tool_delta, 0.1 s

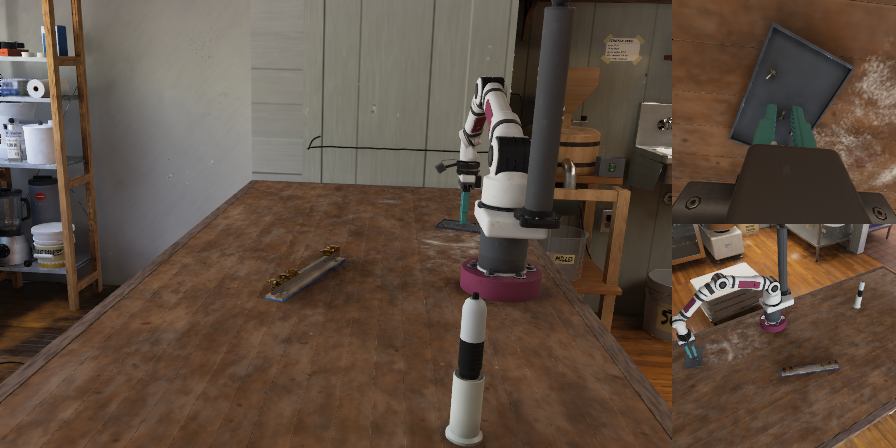R 392 444 1799, -1 100 0, -9 0 -100, 16. Camera 470, 1 25 97, 100 -2 0

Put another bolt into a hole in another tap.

R500500505500500500493
